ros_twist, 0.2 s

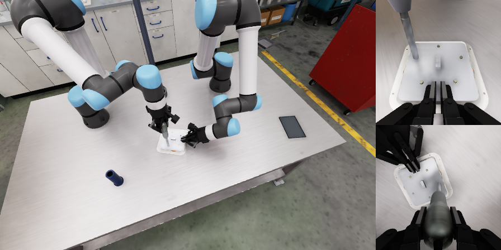R 405 -51 196, 4 1 -100, 64 -77 2, 34. L 412 44 38, -39 -73 -57, -88 48 -1, 6. Camera 871 -69 829, -56 16 -81, 33 94 -4

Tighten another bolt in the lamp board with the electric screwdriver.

right_twist: {linear: {x: 0.000, y: 0.000, z: 0.000}, angular: {x: 0.00, y: 0.00, z: 0.00}}
right_gripper: {position: 0.020}
left_twist: {linear: {x: 0.000, y: 0.000, z: 0.000}, angular: {x: 0.00, y: 0.00, z: 0.00}}
left_gripper: {position: 0.008}
